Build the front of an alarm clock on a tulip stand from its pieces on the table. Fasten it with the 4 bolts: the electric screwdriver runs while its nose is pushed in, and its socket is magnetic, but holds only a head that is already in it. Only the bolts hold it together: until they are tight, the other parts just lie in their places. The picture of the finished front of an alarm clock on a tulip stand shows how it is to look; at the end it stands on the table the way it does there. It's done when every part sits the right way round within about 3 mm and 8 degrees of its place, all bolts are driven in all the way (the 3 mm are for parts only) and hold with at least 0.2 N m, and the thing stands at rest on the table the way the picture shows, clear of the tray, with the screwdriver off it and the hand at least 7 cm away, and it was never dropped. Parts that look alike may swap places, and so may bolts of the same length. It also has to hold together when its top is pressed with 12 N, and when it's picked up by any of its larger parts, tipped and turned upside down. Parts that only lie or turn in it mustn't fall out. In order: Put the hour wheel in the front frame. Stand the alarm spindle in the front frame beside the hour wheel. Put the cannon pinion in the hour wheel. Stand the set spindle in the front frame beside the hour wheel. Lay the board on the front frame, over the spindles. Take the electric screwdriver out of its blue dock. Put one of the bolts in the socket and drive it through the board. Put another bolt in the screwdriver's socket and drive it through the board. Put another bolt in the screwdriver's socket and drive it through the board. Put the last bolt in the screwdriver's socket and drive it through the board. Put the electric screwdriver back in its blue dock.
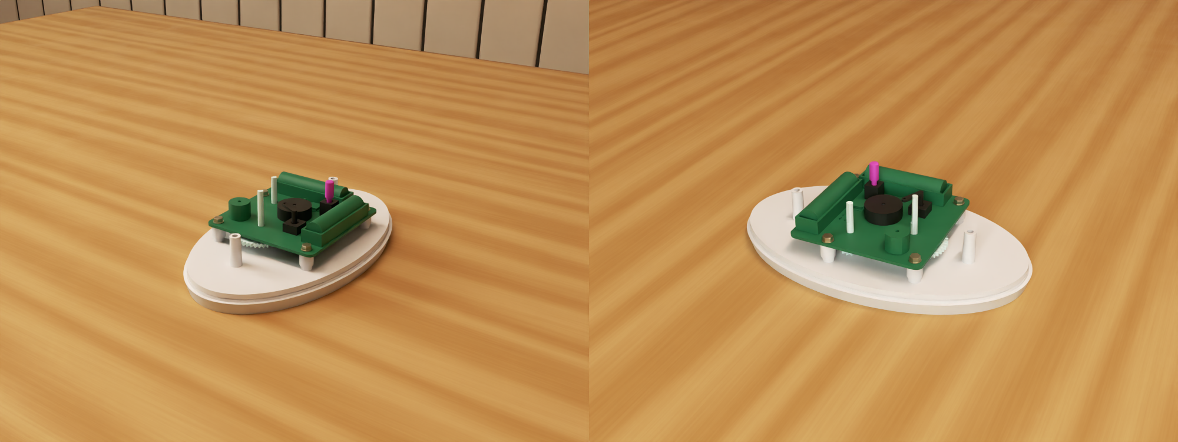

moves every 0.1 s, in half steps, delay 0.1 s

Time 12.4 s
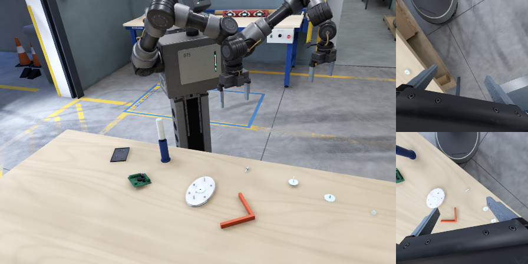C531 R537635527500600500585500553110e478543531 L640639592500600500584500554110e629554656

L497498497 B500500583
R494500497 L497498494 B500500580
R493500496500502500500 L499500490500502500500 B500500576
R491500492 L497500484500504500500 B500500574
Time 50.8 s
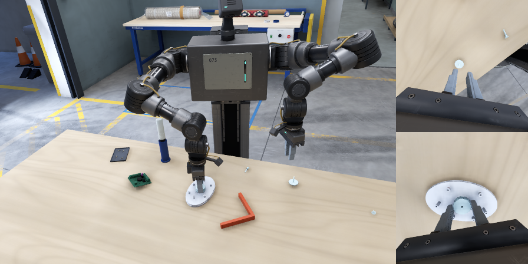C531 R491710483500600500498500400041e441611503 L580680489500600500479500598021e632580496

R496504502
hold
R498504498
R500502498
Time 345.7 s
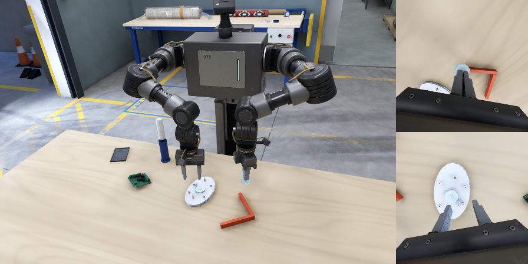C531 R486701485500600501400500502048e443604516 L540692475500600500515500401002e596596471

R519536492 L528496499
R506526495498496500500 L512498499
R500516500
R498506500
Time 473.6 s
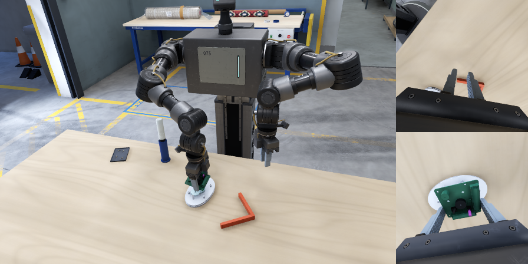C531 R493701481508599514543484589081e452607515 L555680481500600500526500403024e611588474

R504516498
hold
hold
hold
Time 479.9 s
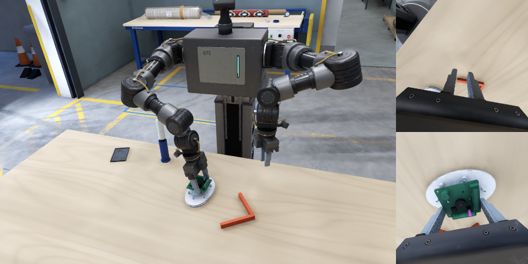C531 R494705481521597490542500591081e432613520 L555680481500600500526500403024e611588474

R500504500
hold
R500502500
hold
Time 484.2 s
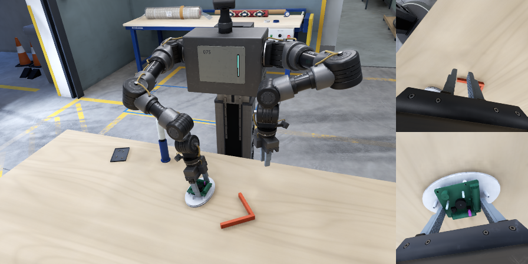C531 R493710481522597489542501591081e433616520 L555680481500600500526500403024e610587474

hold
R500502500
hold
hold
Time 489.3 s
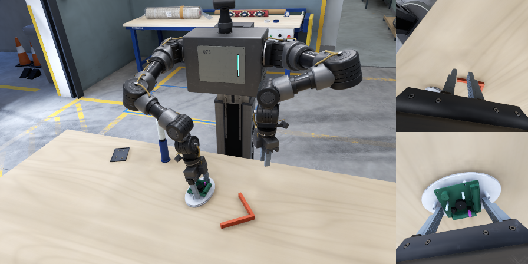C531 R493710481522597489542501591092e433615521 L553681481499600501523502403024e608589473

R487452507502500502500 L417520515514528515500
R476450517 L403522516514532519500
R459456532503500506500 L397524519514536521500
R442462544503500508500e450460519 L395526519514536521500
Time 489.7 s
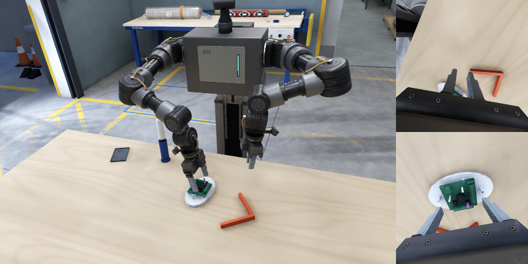C531 R490700484521597490542500591092e427608522 L536685484490599512502512401024e598595471

R429468554505500508500 L393528519512536523500e437536494
R420472561505500508500 L395526519513536525500
R418472561505500510500 L395522517511534527500
R418476563505500510500 L395524519511534527500
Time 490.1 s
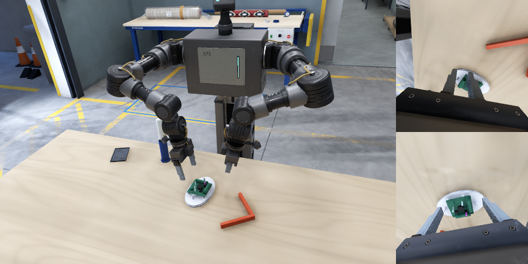C531 R475693495515598492542501591092e414601529 L514690488479594526473520406024e585603470

R420474559507500509500 L395524517509534529500e432536507
R418474561507500509500 L393524517507532529500
R418472561505500510500 L395524515505532532500
R420474561505500510500 L397526517505530532500
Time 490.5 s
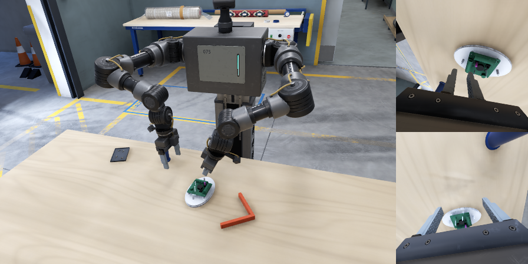C531 R458688507509600496542500591092e402595538 L492695492469587538448518417024e570611473

R422472558505500510500 L397524517505528532500
R427476556505500510500 L403526516503526530500
R437480549505500508500 L417526515503524528500
R453484535505500506500e475476535 L437526513502518522500
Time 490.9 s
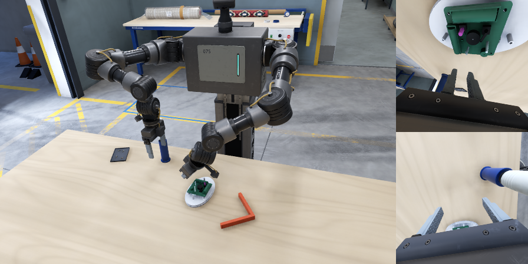C531 R443683519502600498542501591092e392590549 L472701495460578548429507430024e554620479

R474490521 L458526506501510514500
R489494509e499482508 L480524502499504508500
L494516499
L500508500
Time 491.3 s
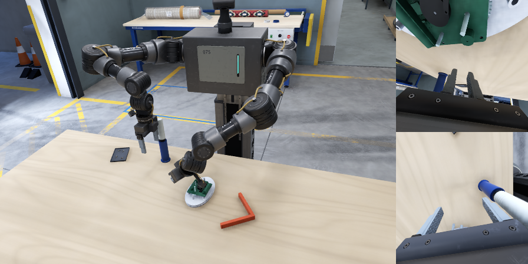C531 R437681523501600500542500591092e390587552 L464706497456573552424500436024e549625482

hold
hold
L500500500
hold
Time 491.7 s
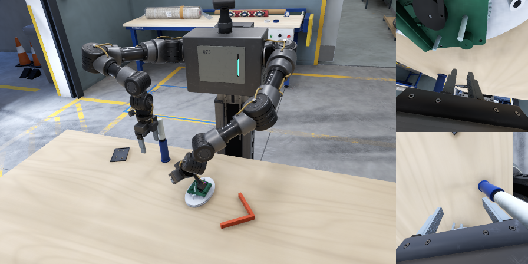C531 R437681523501600500542500591092e390587552 L464706497456573552424500435024e549625482

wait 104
L502492500498502500500
L504478498496506502500
L507468493486516505500
L511466491477526508500
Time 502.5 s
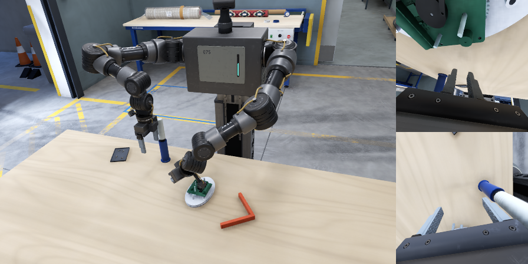C531 R437681523501600500542500591092e390587552 L464704496457574552422498438024e549621481

L515466486469536511500
L518470484463544512500e493430493
L522472482461552512500
L524478481461554512500
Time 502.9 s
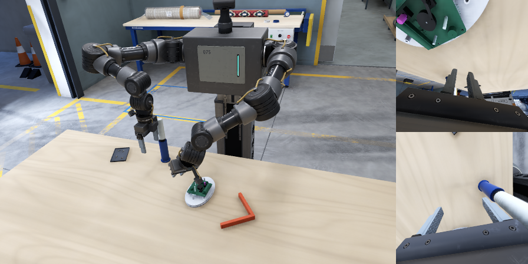C531 R437681523501600500542500591092e390587552 L467697493464582544409479464024e548608479

L524482481461556510500
L524488481463556508500
L524492479464558506500
L524496479466560504500e479460512
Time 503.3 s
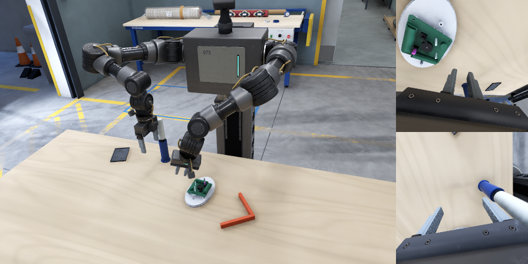C531 R437681523501600500542500591092e390587552 L473694489473591533406469510024e545596481

L524498481468560503500e481474512
L524500479468562501490e487486509
L526504479470562499500e485492510
L524510479471562495500e483500510
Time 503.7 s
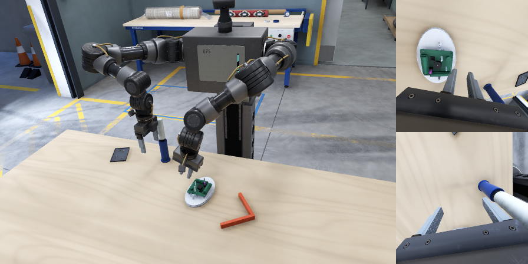C531 R437681523501600500542500591092e390587552 L478694485483597520421475556024e542592482

L522512480475562495500e483506510
L522522482477564492500e483518510
L520520480479560492500e481514510
L518522484481554490500e483516508
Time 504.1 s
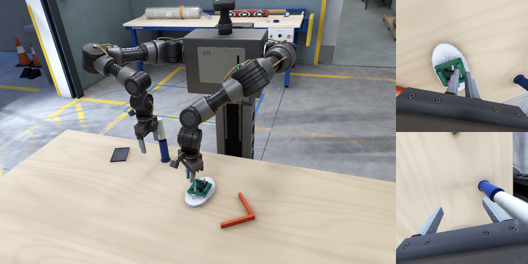C531 R437681523501600500542500591092e390587553 L482697481494599508453490588014e539594484

L517524488485542491500
L511526493491526495500e492524503
L505520493496514496500
L504520498e500526500
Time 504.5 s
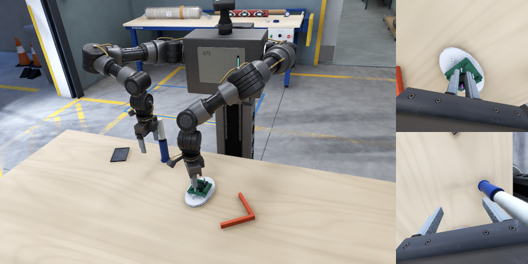C531 R437681523501600500542500591092e390587552 L485701478500600500477500597014e537598485

L500516500
L500508500e506520495
hold
L502502502
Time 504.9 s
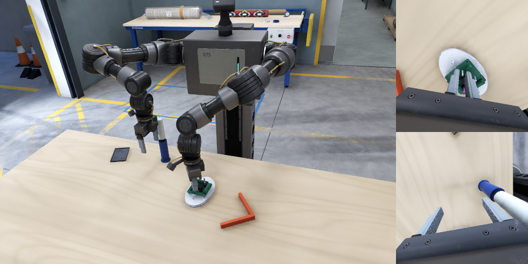C531 R437681523501600500542500591092e390587553 L485704478501600500478500598014e537602485

hold
hold
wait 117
L500500500500502500496
hold
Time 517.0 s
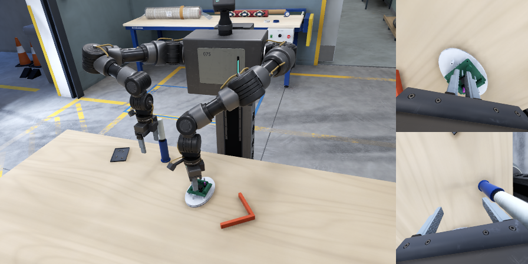C531 R437681523501600500542500591092e390587553 L485704478501600500479500598014e537602485

L500500502
hold
hold
L500500500500498500490
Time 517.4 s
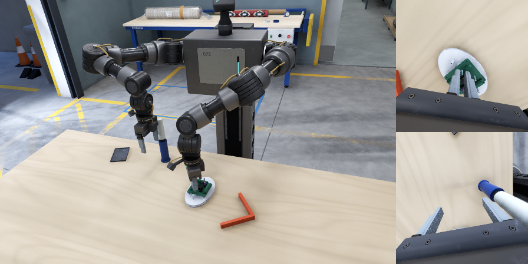C531 R437681523501600500542500591092e390587553 L485705479501600500479500598010e537602485

hold
hold
hold
hold
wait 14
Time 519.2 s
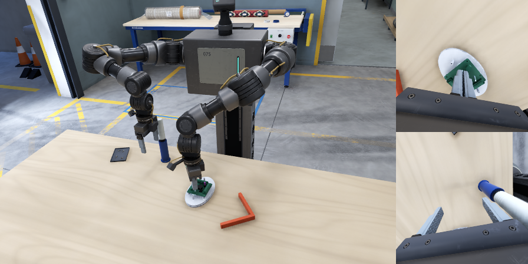C531 R437681523501600500542500591092e390587553 L485705478501600500478500598002e537602485

hold
hold
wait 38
L500500502500502500500
L500500502500506500500
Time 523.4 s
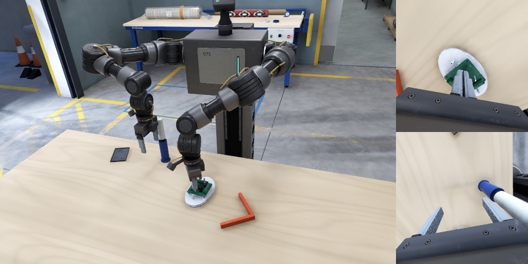C531 R437681523501600500542500591092e390587553 L485705478501600500479501598002e537602485

L500500502500508500500
L500500500500508500500
L500500500500508500500
L500500500500508500500
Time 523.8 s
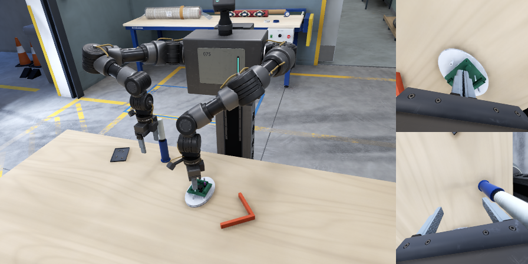C531 R437681523501600500542500591092e390587553 L485704479501600499484501599002e537602485

hold
hold
hold
hold
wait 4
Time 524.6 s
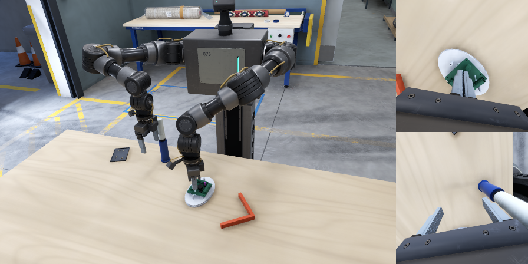C531 R437681523501600500542500591092e390587553 L485704479501600499486501599002e537602485

hold
hold
hold
hold
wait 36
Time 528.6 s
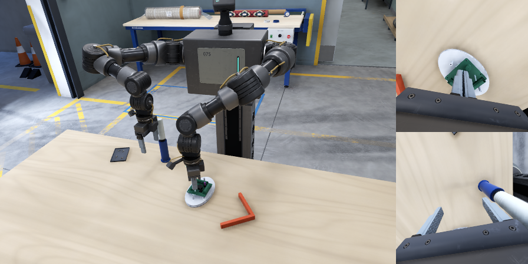C531 R437681523501600500542500591092e390587553 L485704478501600499486501599002e537602485

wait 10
L500500502500500502514
hold
hold
hold
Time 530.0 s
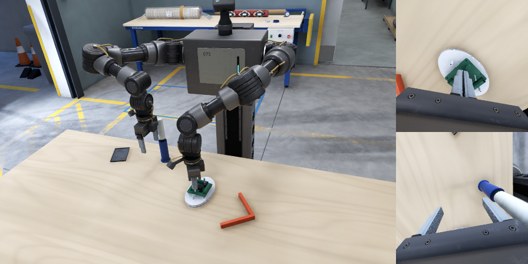C531 R437681523501600500542500591092e390587553 L485704479500600499486501599009e537602485

L500500500
hold
hold
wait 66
R491498493 L500492500
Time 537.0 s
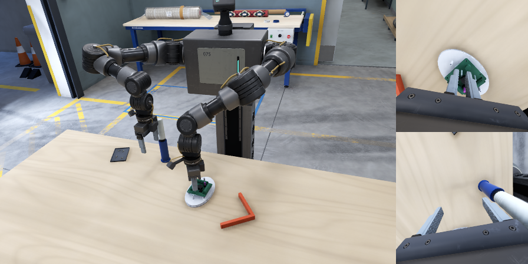C531 R437681523501600500542500591092e390587553 L485704479500600499486501599016e537602485

R478498478 L500476500
R462498462 L500464500
R450500449 L500460502
R444500441 L500466500
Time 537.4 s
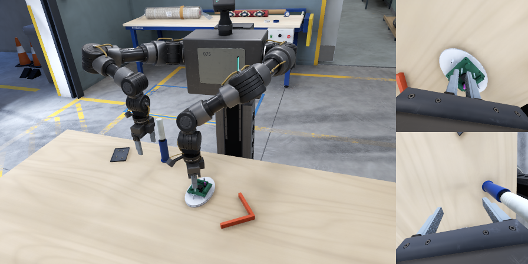C531 R432681518501600500542500591092e389588554 L485699479500600499486501599016e538597484

R441500438 L502480500
R443498440 L502490500
R453498451e509494489 L500496500
R466498465
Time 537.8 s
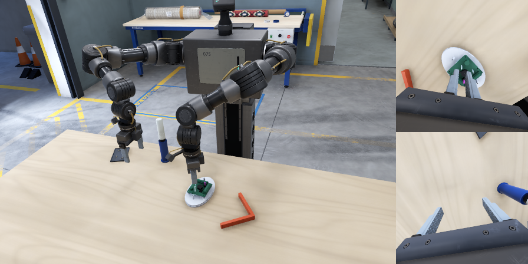C531 R420681505501600500542499591092e390588553 L485695479500600499486501599016e539595484

R480498478
R491500491
R498500496
hold
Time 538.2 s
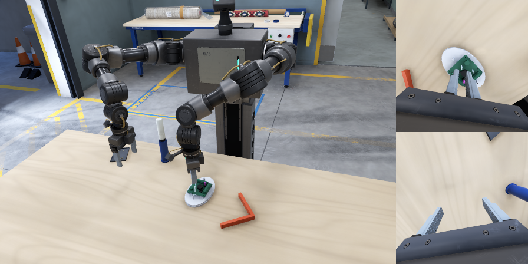C531 R416680501501600500542500591092e391588552 L485695479500600499486501599016e539595484

hold
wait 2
B500500499
R496500504 L496500502500502500500 B500500492
R486500516500504500500 L485500508500504500500 B500500480
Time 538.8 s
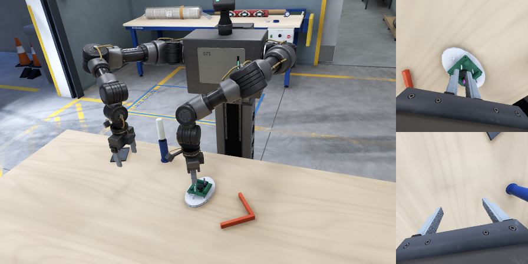C531 R415681502501600500543500590092e390588553 L484695479500600499488501599016e537595485

R472500535500508500500 L466500516500508498500 B500500465
R460500550500512500500 L449498525500512498500 B500500451
R457500560500512500500 L444498531500512500500 B500500440
R464500556500512500500 L453498530500512500500 B500500432
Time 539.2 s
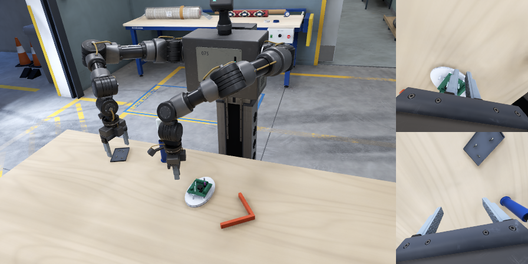C531 R397681528500600500560500580092e380588582 L459695492500600500508500600016e514596491

R478500545500510500500 L467500525500510500500 B500500428
R489498533 L478500517 B500500426
R495498521500504500500 L487500511500502500500 B500500428
R500498504 L497498503 B500500432
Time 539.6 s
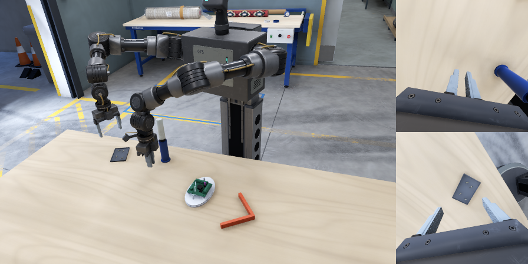C531 R382681567501600500579500561092e378589624 L432696515501600500534500594016e487597505

R504500489500498500500 L505498493 B500500441
R507500471500494500500 L516498479499496503500 B500500452
R509498454501492502500 L524500466501492502500 B500500463
R511498442501490502500e503492443 L530500458500488500500 B500500477
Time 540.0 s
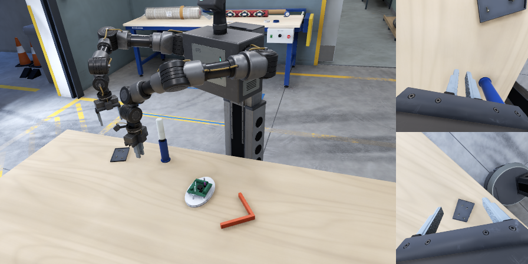C531 R378681586500600499586500551092e383589642 L422695528500600499546501589016e474597508

R511498433500488500500 L534500451500488500500
R511500433500488500500 L535500452500488500500
R510500446500490500500 L530500460500490500500
R506498468500494500500 L519500479500494500500
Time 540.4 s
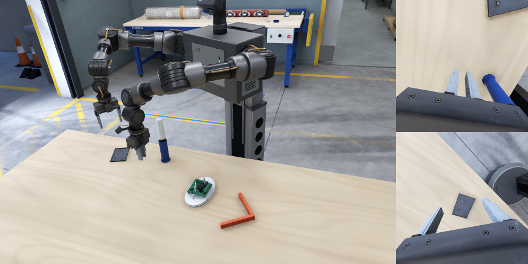C531 R380681575500600500583500556092e384588632 L428695520500600499539501592016e477595499

R503498488 L509500491
hold
L501500502
R500500500
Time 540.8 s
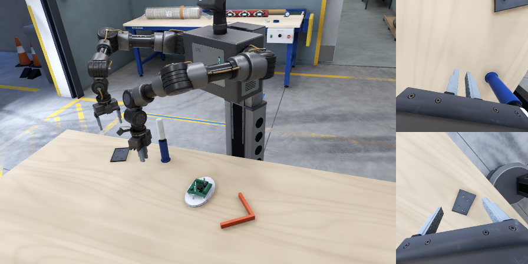C531 R381680574501600500582500557092e384588630 L429695519500600499539501592016e478595498

hold
R500500500
hold
hold
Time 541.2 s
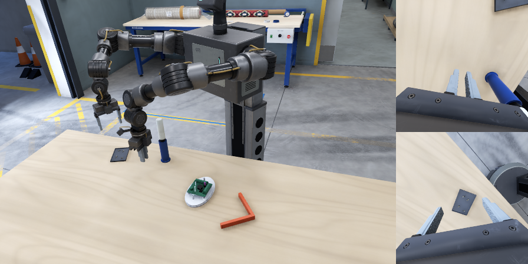C531 R380681574501600500582500557092e384588630 L429695519500600499539501592016e478595498

hold
hold
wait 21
L501490502500498500540
L506468508500490500500
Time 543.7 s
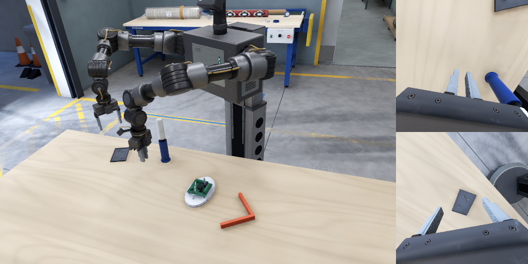C531 R380681574501600500582500557092e384588630 L429695519500600499538501592016e478595498

L511444515500482500500
L514424519500476500500
L517412523500472500500
L518406524500468500500
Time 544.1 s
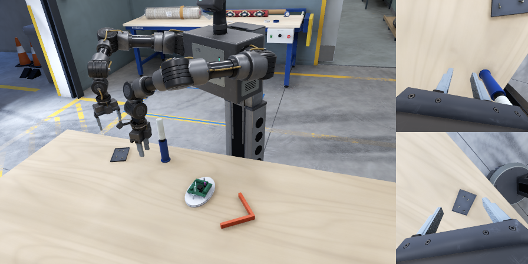C531 R380681574501600500582500557092e384588630 L431683523500600499526501597055e480586496

L520406527500464500500
L525408534500458500500e519428509
L530414538502452499500e518426514
L533422542502446499500e520428517
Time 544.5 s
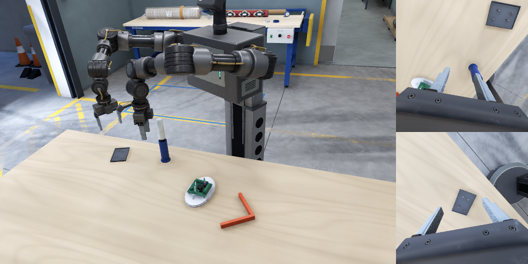C531 R380681574501600500582500557092e384588630 L435664529499600499498501600056e484572497

L537438544502440499500
L539462546500440497500e508470511
L536484543500442497500e503476515
L530504538500450500500e498486514
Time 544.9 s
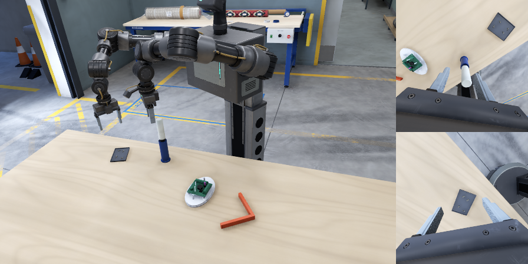C531 R381680574501600500582500557092e384588630 L443653538500600499457501590056e487563499

L524512530500460500500
L515512521502474499500
L507508510502486499500
L502504503
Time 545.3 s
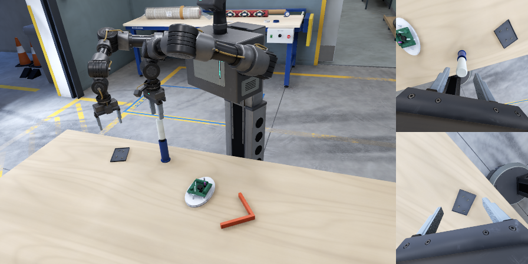C531 R381681574501600500582500557092e384588630 L447655543500600500436501577056e486564500

hold
hold
hold
hold
hold
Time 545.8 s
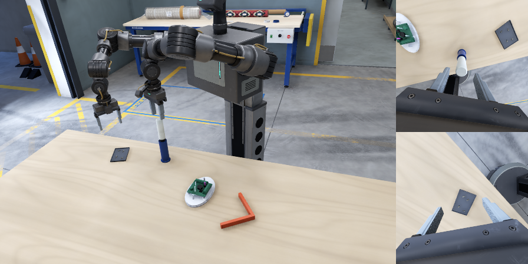C531 R380681574501600500582500557092e384588630 L447655544500600500435500576056e486564500

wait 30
L501506502
L503512500
L503520500
L503526500
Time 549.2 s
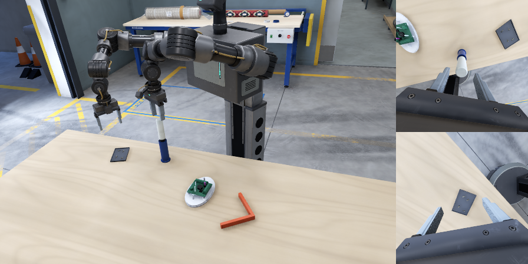C531 R381681574501600500582500557092e384588630 L448657544500600500435500576056e485566500

L503538500
L501548502
L500554500
L500556500
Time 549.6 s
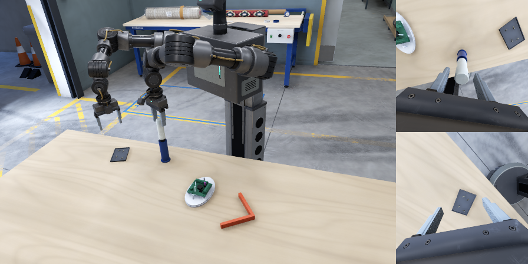C531 R381681574501600500582500557092e384588630 L448666544501600500435501576056e482573499

L502550499
L503540500e491522504
L503524500
L500514500
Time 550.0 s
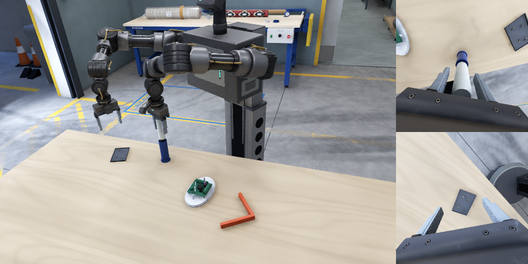C531 R380681574501600500582500557092e384588630 L448675544501600500435501576056e480578500

hold
hold
L502500499500500500460
L502500499500500500460
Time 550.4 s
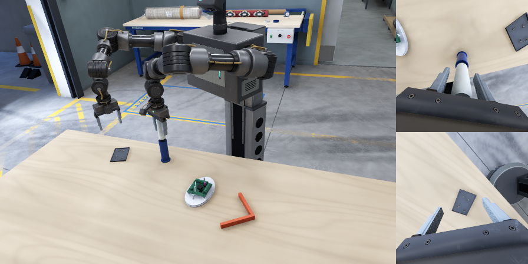C531 R380681574501600500582500557092e384588630 L448676544500600500435500576056e480579499

L500498500500500500460
L500498500500500500460
L500500500498500501490
L500500500498500501490
